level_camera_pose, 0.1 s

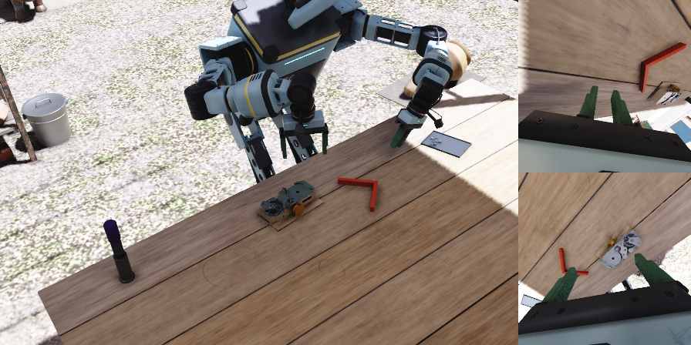R 47 1021 1380, 0 100 0, -100 0 -7, 104. L 367 1207 1644, -47 87 -15, -62 -44 -64, 25. Base. Camera 1288, -5 62 78, 100 8 0
R512755595500600500400500493104 L592802661453587485438456436025 B500500500

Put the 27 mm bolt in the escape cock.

L600803666449586492446461426025
